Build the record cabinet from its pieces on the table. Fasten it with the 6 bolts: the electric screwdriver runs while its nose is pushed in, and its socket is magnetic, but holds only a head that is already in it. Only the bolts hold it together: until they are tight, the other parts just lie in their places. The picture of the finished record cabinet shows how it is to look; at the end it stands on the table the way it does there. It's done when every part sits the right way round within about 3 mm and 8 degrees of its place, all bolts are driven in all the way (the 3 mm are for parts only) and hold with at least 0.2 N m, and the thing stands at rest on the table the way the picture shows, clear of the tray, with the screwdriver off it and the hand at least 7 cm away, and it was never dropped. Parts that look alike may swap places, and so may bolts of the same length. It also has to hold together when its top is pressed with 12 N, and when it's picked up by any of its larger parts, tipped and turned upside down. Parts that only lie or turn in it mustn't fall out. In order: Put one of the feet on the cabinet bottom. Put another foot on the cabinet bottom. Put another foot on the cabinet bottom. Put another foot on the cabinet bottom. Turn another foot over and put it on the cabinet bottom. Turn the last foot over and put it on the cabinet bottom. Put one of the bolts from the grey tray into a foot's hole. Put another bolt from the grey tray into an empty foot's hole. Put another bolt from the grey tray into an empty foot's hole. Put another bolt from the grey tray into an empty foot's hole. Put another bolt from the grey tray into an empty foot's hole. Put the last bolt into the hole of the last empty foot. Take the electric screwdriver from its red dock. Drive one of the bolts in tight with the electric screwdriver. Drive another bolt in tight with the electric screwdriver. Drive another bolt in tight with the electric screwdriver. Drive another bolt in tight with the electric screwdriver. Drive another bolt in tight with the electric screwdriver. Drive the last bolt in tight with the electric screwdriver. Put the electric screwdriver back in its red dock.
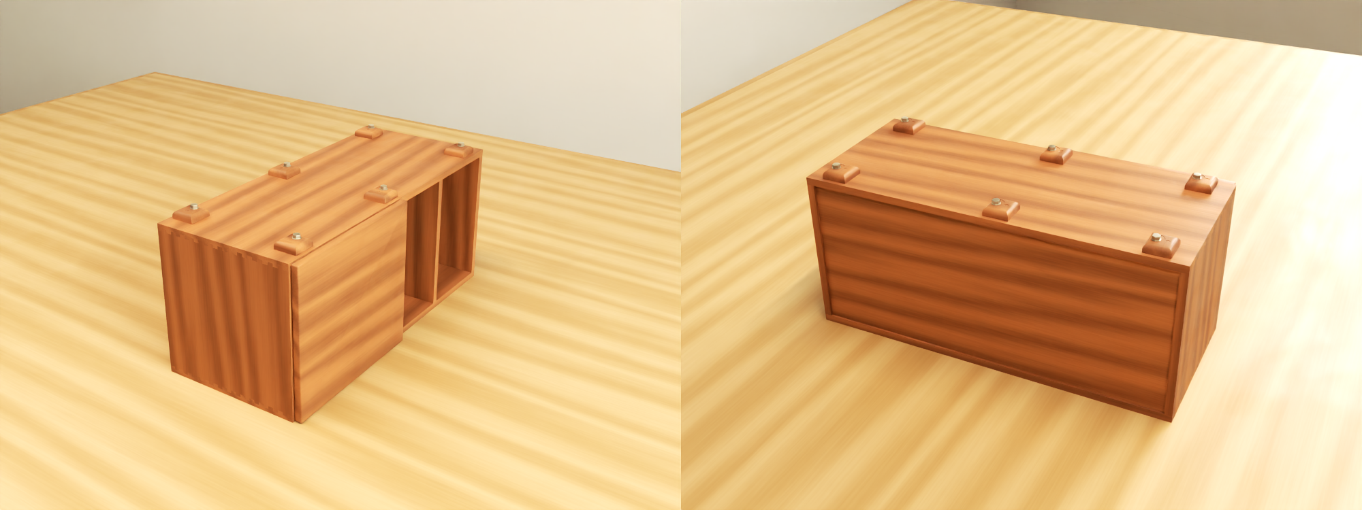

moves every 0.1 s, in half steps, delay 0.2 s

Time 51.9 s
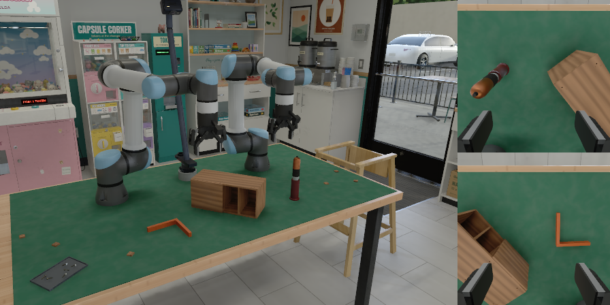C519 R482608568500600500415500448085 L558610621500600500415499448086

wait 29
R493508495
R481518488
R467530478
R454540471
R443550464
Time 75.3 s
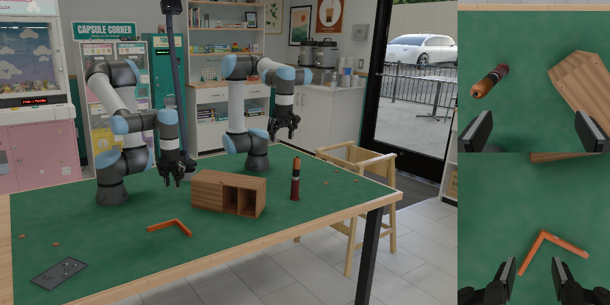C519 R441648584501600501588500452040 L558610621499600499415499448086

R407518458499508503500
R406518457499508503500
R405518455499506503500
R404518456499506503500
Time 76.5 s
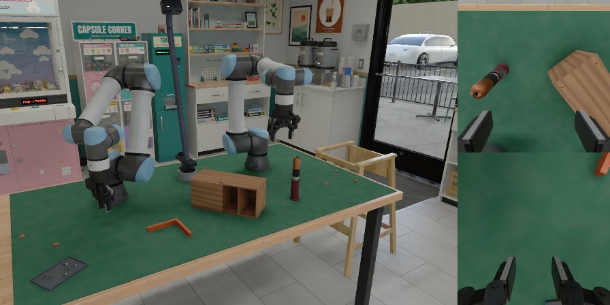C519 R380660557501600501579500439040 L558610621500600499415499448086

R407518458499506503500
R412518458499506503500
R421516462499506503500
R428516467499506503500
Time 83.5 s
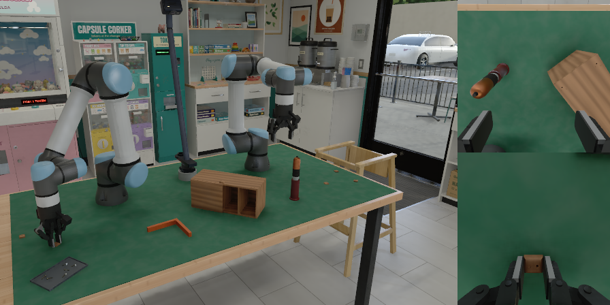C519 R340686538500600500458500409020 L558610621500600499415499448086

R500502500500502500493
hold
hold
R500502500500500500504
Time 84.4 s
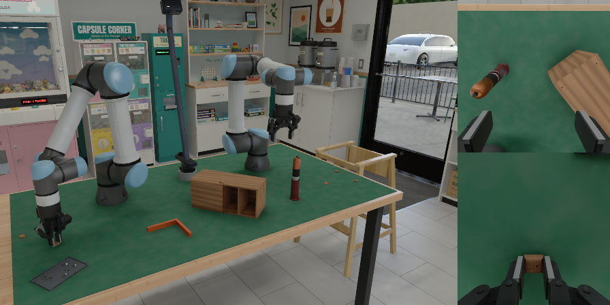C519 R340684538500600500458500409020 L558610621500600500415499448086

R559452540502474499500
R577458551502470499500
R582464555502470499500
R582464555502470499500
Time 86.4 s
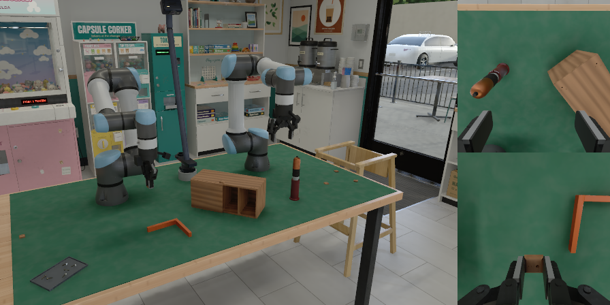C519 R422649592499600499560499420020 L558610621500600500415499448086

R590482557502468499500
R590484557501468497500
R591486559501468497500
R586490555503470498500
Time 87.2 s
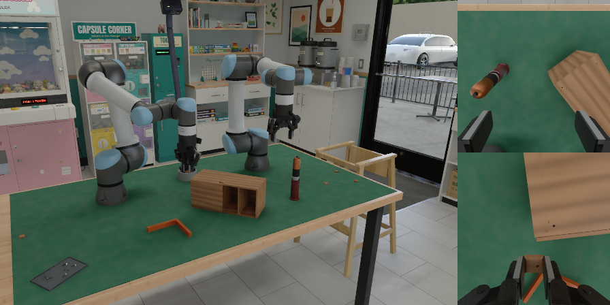C519 R458642616499600499589500455020 L558610621500600500415500448086

R517522509
R504518502
hold
hold
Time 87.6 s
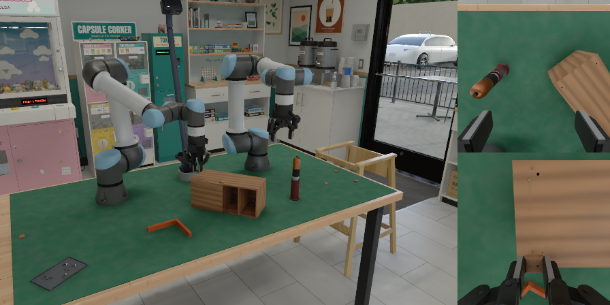C519 R466645621500600500594500465020 L558610621500600500415499448086

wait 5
R499502498
R500506496
R500510496
R498510497
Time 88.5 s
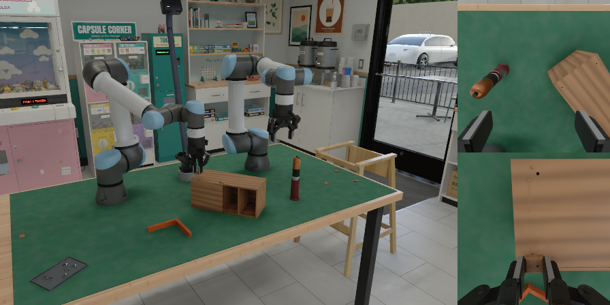C519 R466646620501600500593499464020 L558610621500600499415499448086

R498510497
R499510494
R500508496501500502500
R499506498
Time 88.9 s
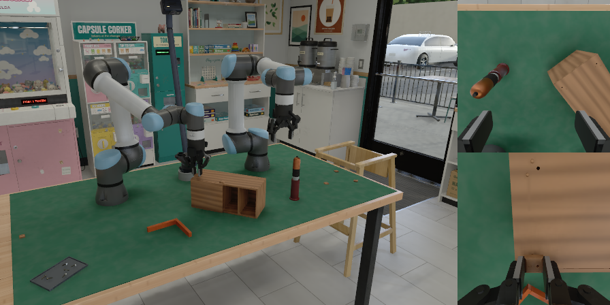C519 R466648620501600500593499464020 L558610621500600499415499448086

R499506498
R500506500
R500504500
R500504500
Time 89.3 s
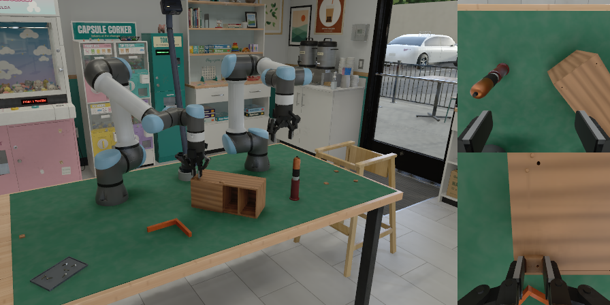C519 R465650619500600500593500464020 L558610621500600499415499448086

R500504500
R500504500
R500504500
hold
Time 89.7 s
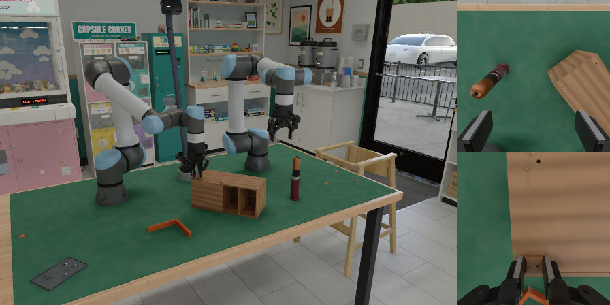C519 R465651619500600500593500464020 L558610621500600500415499448086

R500504500
R500506500
R500508500
R500500500
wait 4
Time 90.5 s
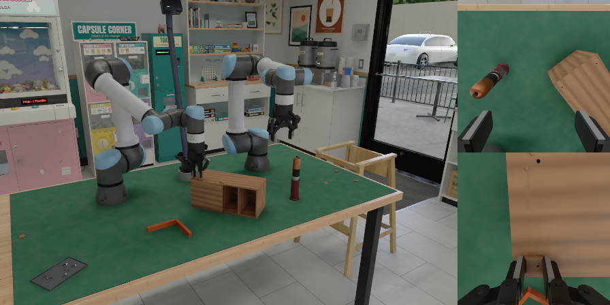C519 R465651619500600500593500464020 L558610621500600500415499448086

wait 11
R500500500500500500514
R500500500500500500512
hold
hold
hold
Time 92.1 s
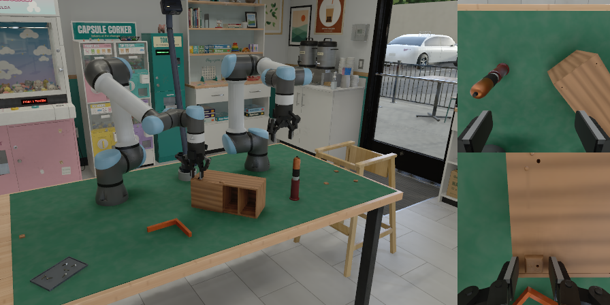C519 R465651619500600500593500464032 L558610621500600500415499448086

R500492500
R500478500
R498458497
R490444490500504500500
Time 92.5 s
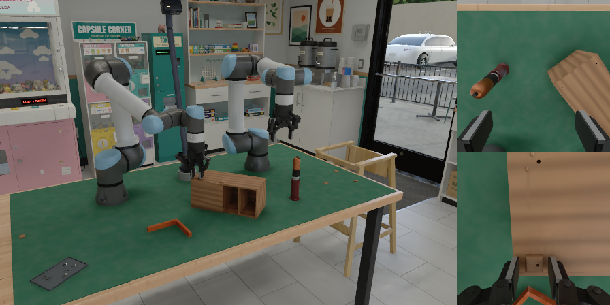C519 R465650619500600500593500464032 L558610621500600500415499448086

R467456470500510500500
R441482448500514500500
R425510437501514502500
R420524435501514502500
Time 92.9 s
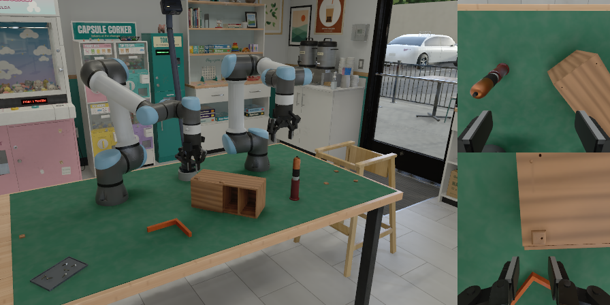C519 R461641614501600500592499460032 L558610621500600500415499448086

R421530437498516501500
R419530438498516501500
R416528442499516503500
R413526444499516503508
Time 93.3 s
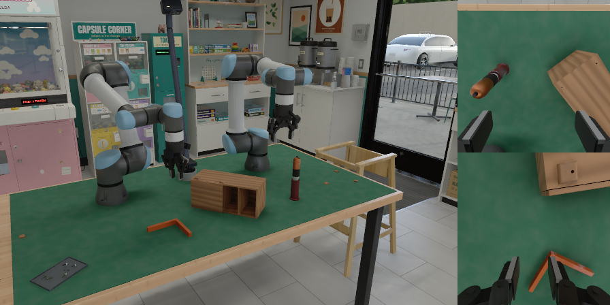C519 R443646601501600501587499450032 L558610621499600499415499448086

R409522446498516501500
R408520447498514501500
R407518449499514503500
R406518452499516503500
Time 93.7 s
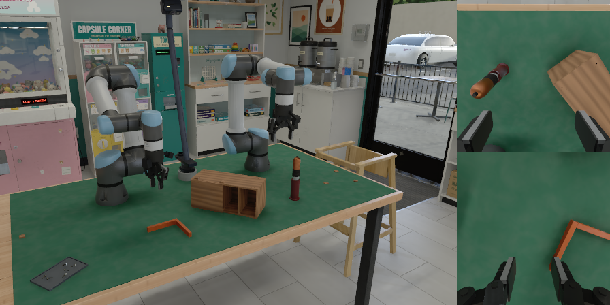C519 R424651588501600501580499440040 L558610621499600499415499448086

R402516452498516504500
R404514456498516504500
R402514457499516503500
R402514457499516503500
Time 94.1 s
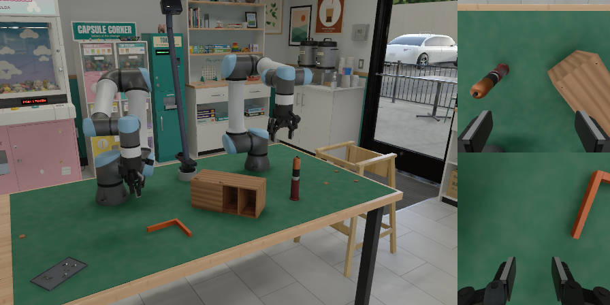C519 R404654578501600500573500432040 L558610621500600499415499448086

R398514459499514503500
R399514463499514503500
R397514464499516503500
R399514463499516503500
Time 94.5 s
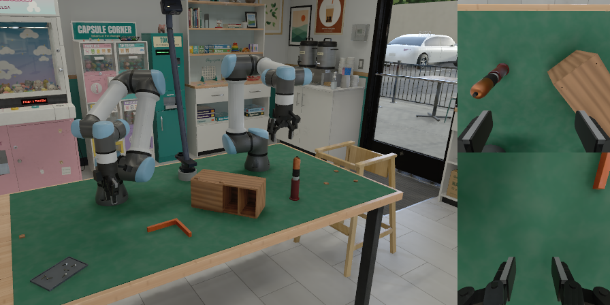C519 R382657569501600501565500424040 L558610621500600499415499448086

R400514465499514503500
R399516468499516503500
R398516470498516501500
R397516473498516501500
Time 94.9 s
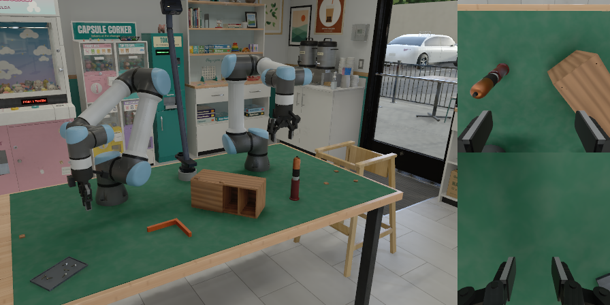C519 R361660562500600500556500417040 L558610621500600499415499448086

R396514474499516503500
R394514475499514503500
R391514479499514503500
R393514482499516503500
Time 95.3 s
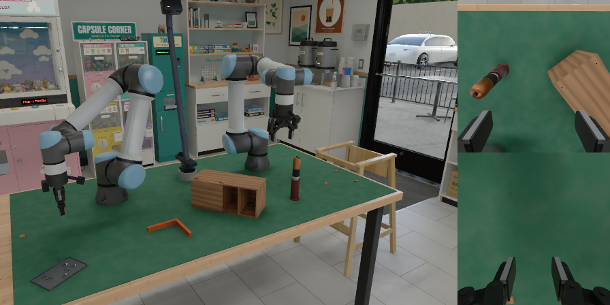C519 R339663556501600500545500411040 L558610621499600499415499448086

R399514484499516503500
R408512488499512503500
R417510492499510503500
R433508495499510503500
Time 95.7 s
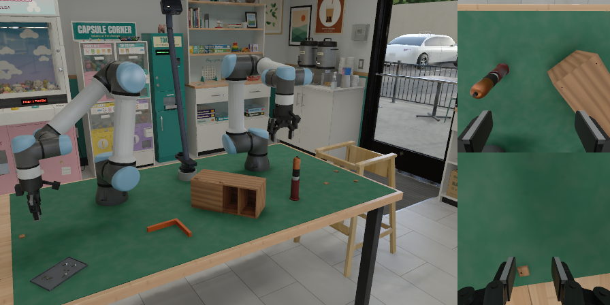C519 R316666553501600500535500406040 L558610621499600499415499448086

R448506497501508502500
R462504498501506502500
R476504498
R490502499498502501500
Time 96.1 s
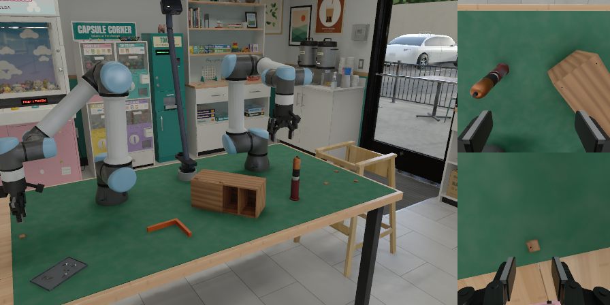C519 R303668552500600500529500404040 L558610621500600499415499448086

hold
hold
hold
hold
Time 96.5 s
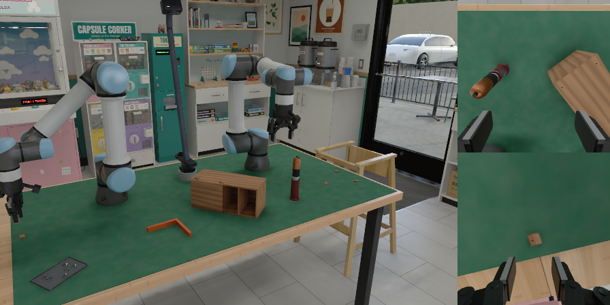C519 R301668552500600500528500404040 L558610621500600500415499448086

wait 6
R500500500500500500494
R500502500500510500500
R500504500500520500500
R502506499500532500500
R502506499500544500500
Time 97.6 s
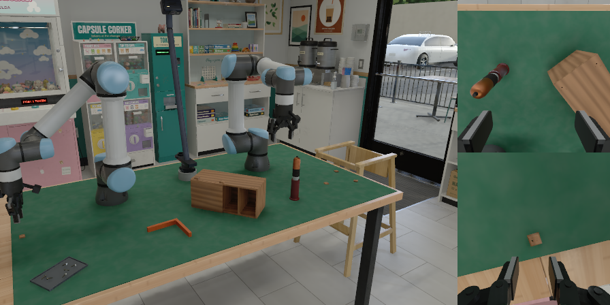C519 R301668552500600500525500403034 L558610621500600499415499448086

R500508500500554500500
R500510500500562500500
R500512500500564500500
R500512500500564500500
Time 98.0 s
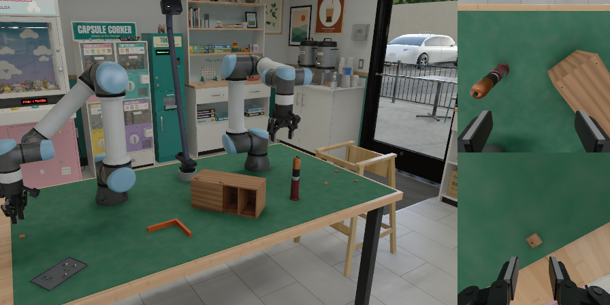C519 R301670552500600500494500400034 L558610621500600499415499448086

R501512502500566500500
R500510500500566500500
R499510498500564500500
R502512499500566500500
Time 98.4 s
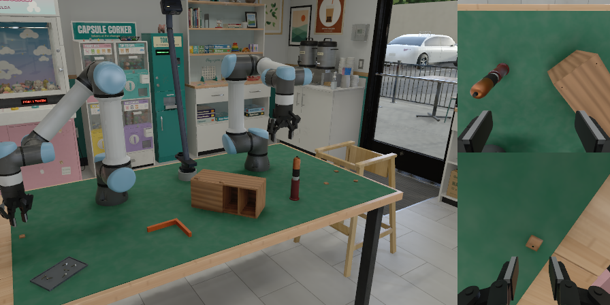C519 R301672552500600500447500415034 L558610621500600499415499448086

R502512499500566500500
R500510500500566500500
R500510500500564500500
R500512500500566500500
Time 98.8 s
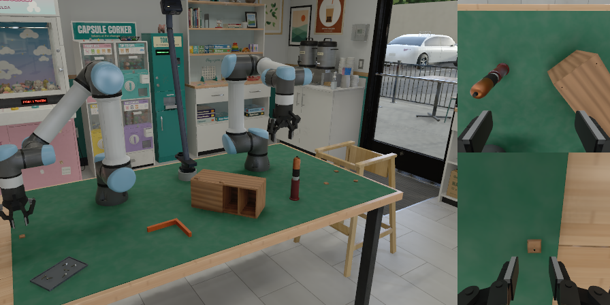C519 R301675552500600500413500451034 L558610621500600499415499448086

R500512500500566500500
R500512500500566500500
R500510500500566500500
R500512500500566500500
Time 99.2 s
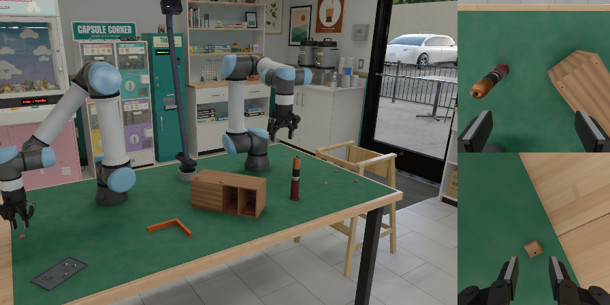C519 R301677552500600500400500498034 L558610621500600499415499448086

R500512500500564500500
R500512500500564500500
R500510500500560500500
R500508500500552500500
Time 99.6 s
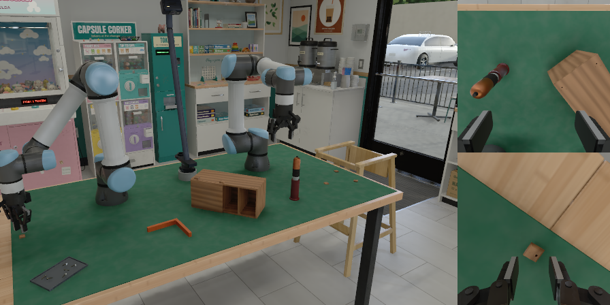C519 R301680552500600500411500545034 L558610621500600499415499448086

R500506500500542500500
R500506500500532500500
R500510500500520500500
R500512500500510500500
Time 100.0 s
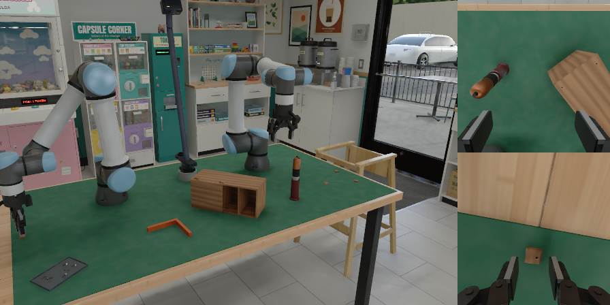C519 R301681552500600500435500576034 L558610621500600499415499448086

R500508500
hold
R500500500
hold
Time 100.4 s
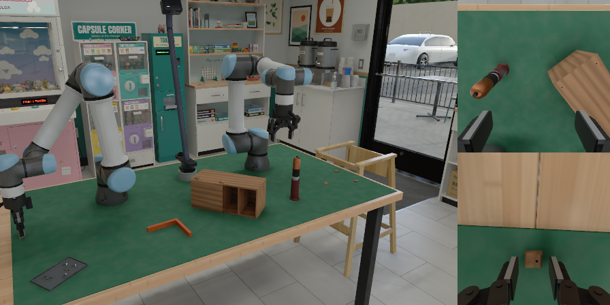C519 R301683552500600500444500583034 L558610621500600499415499448086

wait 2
R500502500
R500506500500502500500
R500508500
R500508500500502500500
R500506500
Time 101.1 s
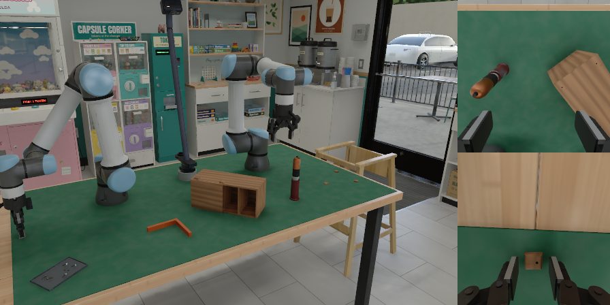C519 R301684552500600500444500583034 L558610621500600500415499448086

R500506500
R500504500
R500504500
R500504500
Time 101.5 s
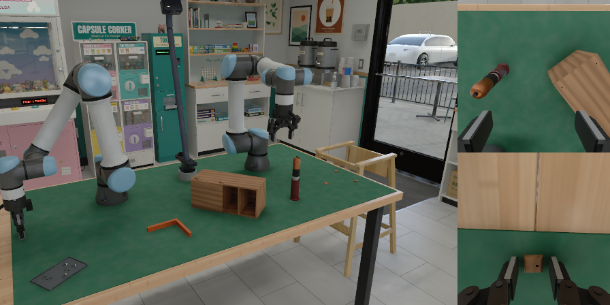C519 R301686552500600500445500583034 L558610621500600500415499448086

R500504500
R500500500
hold
hold
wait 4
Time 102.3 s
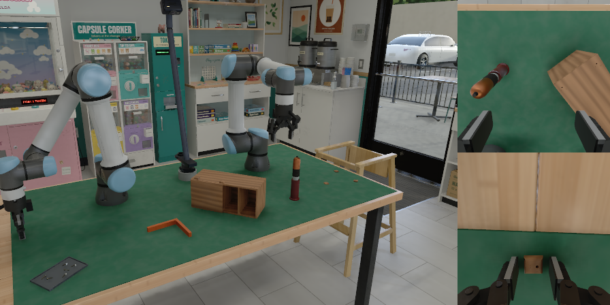C519 R301686552500600500445500583034 L558610621500600499415499448086

hold
hold
R500500500500500500489
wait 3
R500502500501500502497
hold
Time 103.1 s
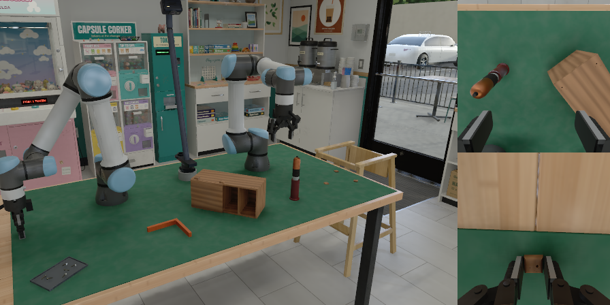C519 R301686552500600500445500583023 L558610621500600500415499448086

R500502500500500500500
R500502500500500500495
hold
R500498500500500500493
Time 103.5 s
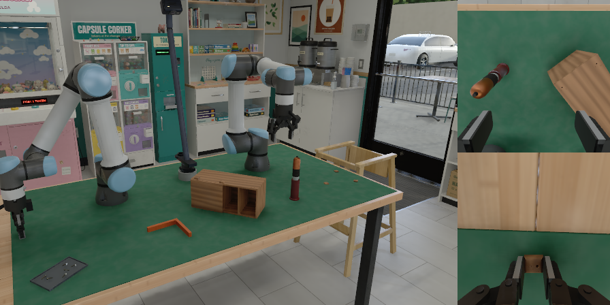C519 R301686552500600500445500583020 L558610621500600500415499448086

R500486500500500500504
R500470500500498500500
R504456500500490500500
R511444499500482500500
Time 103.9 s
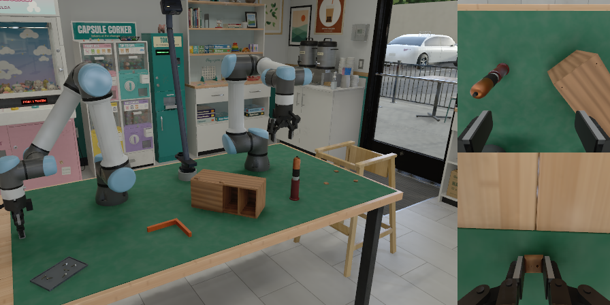C519 R301684552499600500445500583020 L558610621500600500415499448086

R523438496500474500500
R538436494500466500500
R550440495502462499500
R557446495502462499500
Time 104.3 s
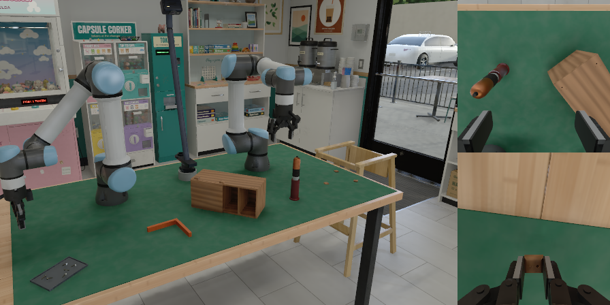C519 R304673551499600500435500576020 L558610621500600500415499448086

R560452496502464499500
R563456494501462497500
R567460496501462497500
R571462499499464498500
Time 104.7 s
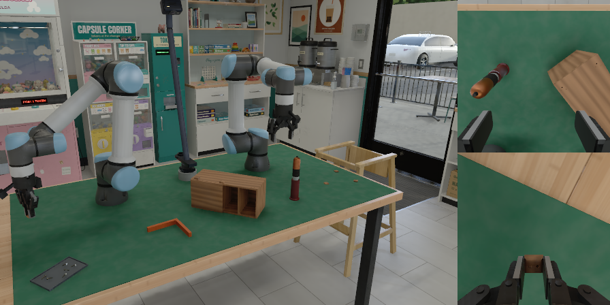C519 R315661550498600500416499555020 L558610621500600500415500448086

R572466501500464500500
R571470503502462499500
R574470504501462497500
R576474505501462497500
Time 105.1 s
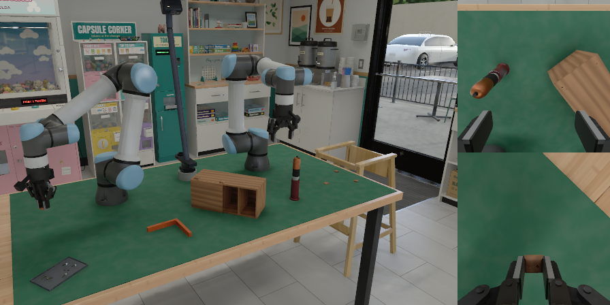C519 R330653550499600499405499530020 L558610621500600500415500448086

R578480508502462499500
R578484511500464500500
R576484512499464498500
R575486515501462497500
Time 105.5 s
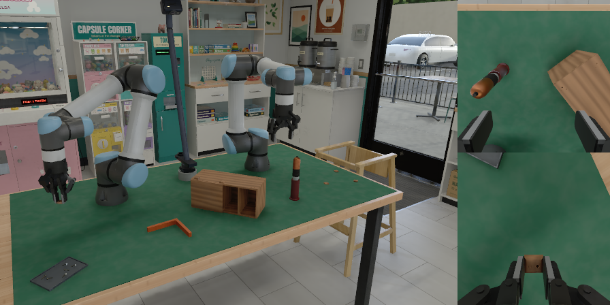C519 R347648551499600500400499501020 L558610621500600500415500448086

R576490517501462497500
R577492518501464497500
R576492521501464497500
R575494522500462500500
